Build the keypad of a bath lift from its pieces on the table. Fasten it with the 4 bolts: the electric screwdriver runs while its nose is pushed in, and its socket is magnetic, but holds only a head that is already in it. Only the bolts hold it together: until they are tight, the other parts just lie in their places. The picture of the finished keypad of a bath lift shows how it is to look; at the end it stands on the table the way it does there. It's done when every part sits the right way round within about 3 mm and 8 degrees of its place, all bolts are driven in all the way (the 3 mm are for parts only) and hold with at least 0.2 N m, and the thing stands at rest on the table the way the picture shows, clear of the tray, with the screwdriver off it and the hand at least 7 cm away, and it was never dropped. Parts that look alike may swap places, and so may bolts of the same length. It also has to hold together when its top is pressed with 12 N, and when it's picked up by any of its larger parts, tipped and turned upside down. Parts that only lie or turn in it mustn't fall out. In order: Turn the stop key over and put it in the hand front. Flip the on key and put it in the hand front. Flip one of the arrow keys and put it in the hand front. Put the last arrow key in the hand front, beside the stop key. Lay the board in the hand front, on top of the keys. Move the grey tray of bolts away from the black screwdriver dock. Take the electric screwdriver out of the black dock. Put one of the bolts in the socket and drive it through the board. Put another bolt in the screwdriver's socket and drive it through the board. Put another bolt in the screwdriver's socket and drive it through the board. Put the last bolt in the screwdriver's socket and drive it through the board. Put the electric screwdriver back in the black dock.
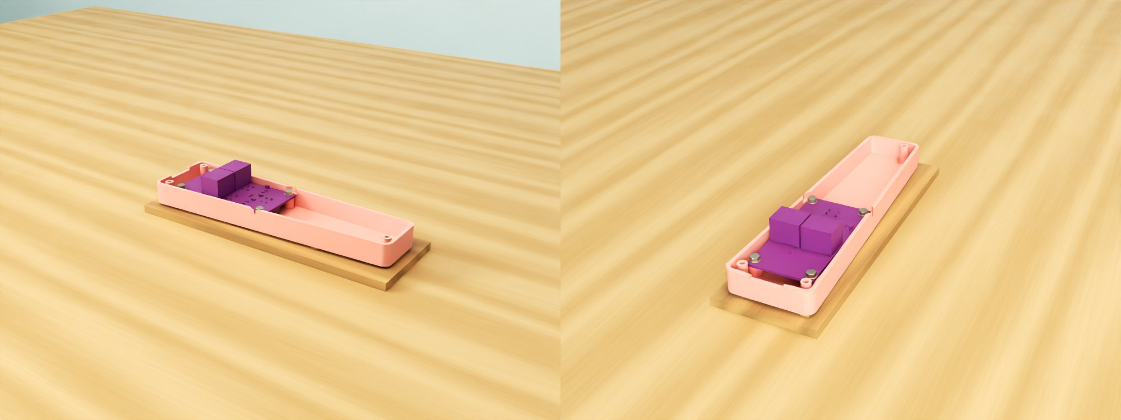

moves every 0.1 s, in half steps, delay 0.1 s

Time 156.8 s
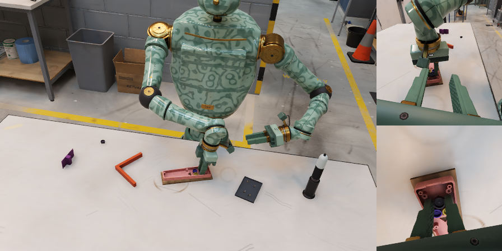C538 R522745484482598499518502402019e470680520 L566709494403522498504528596035e658691557

R502498502
hold
R502500502501500496500
R500502500501500487500
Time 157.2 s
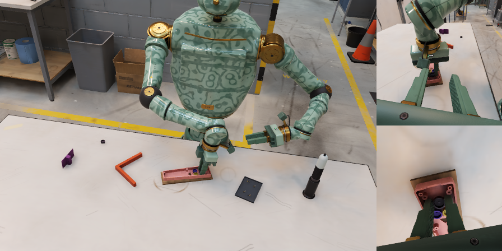C538 R523745484483599499518502402019e470680520 L566709494402522498504528596035e658691557

R498502500503500483500
R498502500504500483500
R498502500504500483500
R498502500503500483500
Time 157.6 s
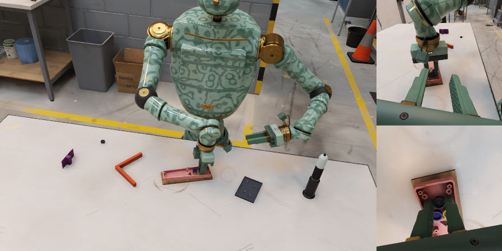C538 R523746484496600502518502402019e465682522 L566709494402522498504528596035e658691557

hold
R498502500499500496500
R500502500
R500502500500500500500
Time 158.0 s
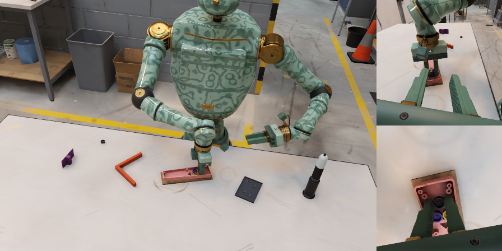C538 R522746484501600502518501402019e462683523 L566709494402522498504528596035e658691557

hold
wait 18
R500502500500500500515
R500502500500500500504
hold
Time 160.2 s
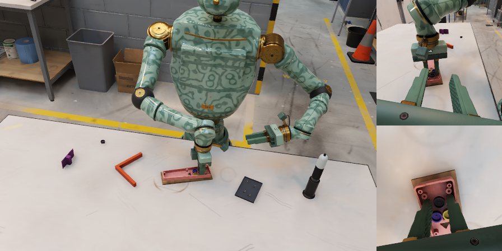C538 R522746483501600502518502402023e462683523 L566709494403522498504528596035e658691557

hold
hold
R500494500
R500482500
R500464500
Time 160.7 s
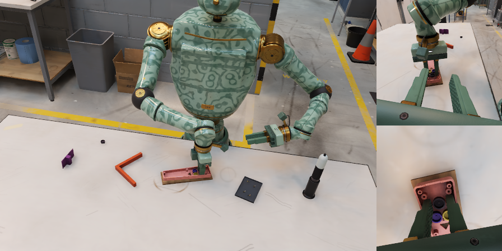C538 R522746483501600502518502402023e462683523 L566709494402522498504528596035e658691557

R500454502
R500456502
R500468500
R500486500
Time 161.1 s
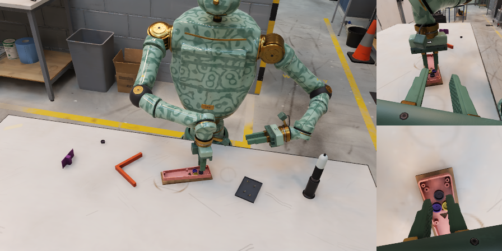C538 R523737483501600501518501402023e461678521 L566709494402522498504528596035e658691557

hold
hold
hold
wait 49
R498498502500500500505
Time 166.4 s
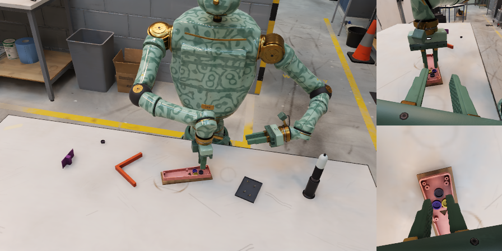C538 R523736483501600502518502402023e461678521 L566709494403522498504528596035e658691557

R487494507500506500500
R472490512498512500500
R451484521496520499500
R433480529495526497500
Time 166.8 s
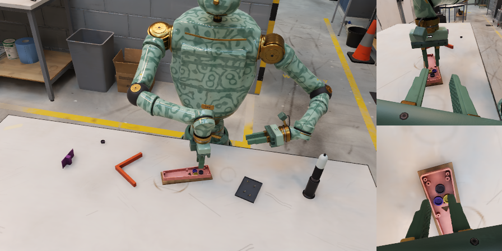C538 R519735485501600501512500401028e454677522 L566709494402522498504528596035e658691557

R418478536495532497500
R406478541495536497505
R404480539495538497500
R406482537495540497500e411488560
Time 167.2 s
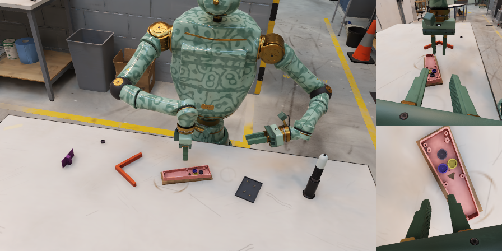C538 R501730493503600495488496401033e433673531 L566709494402522498504528596035e658691557

R404486537495540495500
R402490537497540495500
R402492537497538495500
R400494540495538495505
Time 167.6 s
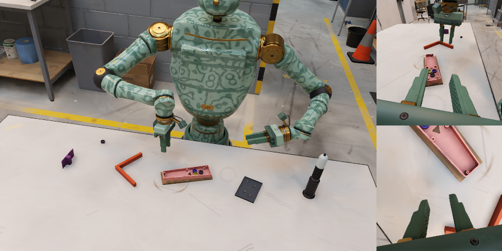C538 R480727501505599490460493409033e416670548 L566709494402522498504528596035e658691557

R401498542494538493500
R401498542496540493500
R403500541496540493497
R404504539494538493500
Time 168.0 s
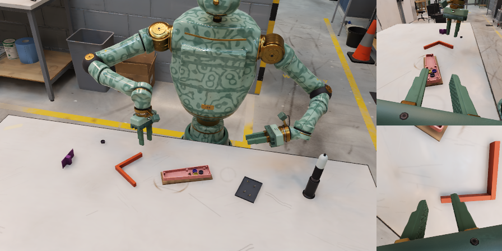C538 R459727510507599485435493424038e403664570 L566709494402522498504528596035e658691557

R404506539494538493500
R404508539496538491500
R404512539496538491500
R404514537496538491500
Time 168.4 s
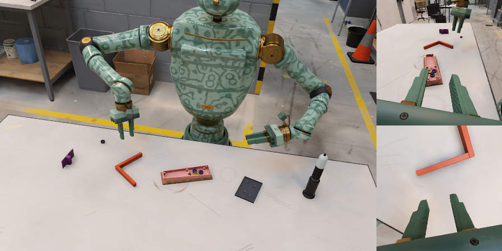C538 R439729518508597479416495446035e399654590 L566709494402522498504528596035e658691557

R409518536496536489500
R413522533494534489500
R426528528496530493500
R441534523497522495500
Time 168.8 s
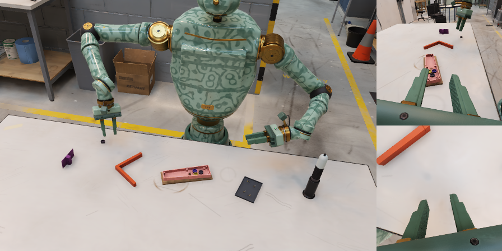C538 R420733525509596473405500470035e399645601 L566709494402522498504528596035e658691557

R466536513497512497500
R483534508500506498500 L500500500
R495524503
R500512502
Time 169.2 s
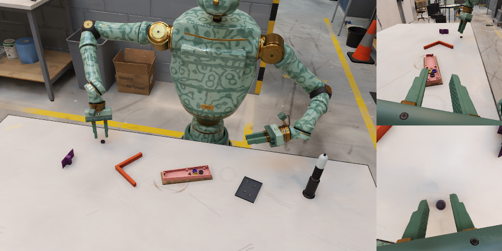C538 R414741528509595472403503478035e399646601 L566709494403522498504528596035e658691557

hold
hold
hold
R500500500
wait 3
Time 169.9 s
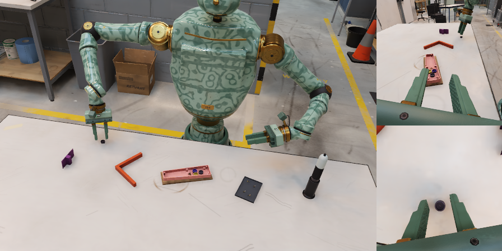C538 R414742528509596472403503478035e399647601 L566709494403522498504528596035e658691557

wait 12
R500504502
R503514503
R505520503
R502518502
R500514502
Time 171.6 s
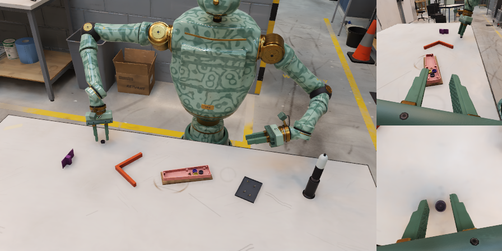C538 R414745529509596472403503478035e399648599 L566709494403522498504528596035e658691557

R498512500
R498510500
R500506500
hold
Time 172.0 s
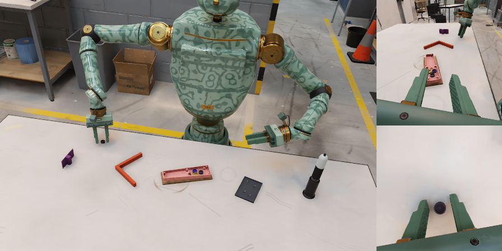C538 R414747529509595472403503478035e399649599 L566709494403522498504528596035e658691557

hold
R500500502500500500496
hold
R500498500500500500496
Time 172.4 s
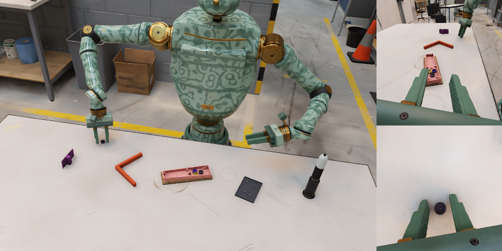C538 R414747529509595472403503478031e399649599 L566709494403522498504528596035e658691557

R500498500
R500500500500500500496
hold
R500500500500500500496
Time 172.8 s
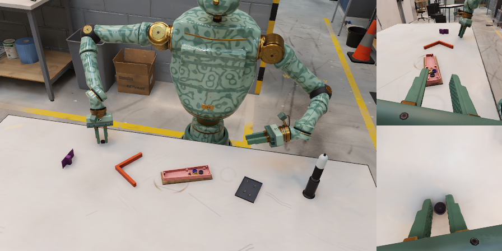C538 R414747529509596472403503478023e399650599 L566709494403522498504528596035e658691557

hold
R500498500500500500496
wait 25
R500496502
R502488502
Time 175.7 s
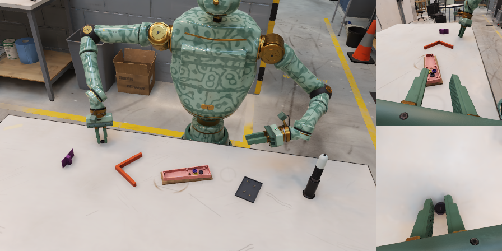C538 R414747529509596472403503478019e399649599 L566709494403522498504528596035e658691557

R502472502
R502452502
R507438496500498500500
R518432490500492500500
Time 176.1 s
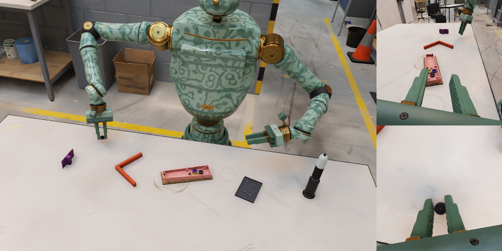C538 R415738529509596472403502477019e399645602 L566709494402522498504528596035e658691557

R539442481502482500500
R562460472504472499500
R578476465506464499500
R590488460505460497500
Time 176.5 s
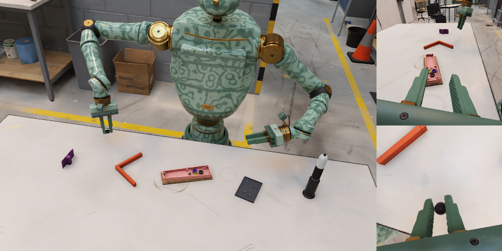C538 R427729523514596476409503459019e399647598 L566709494403522498504528596035e658691557

R595496457503458497500
R597498455502456498500e506552421
R599500454501456496500
R599504456501458496500
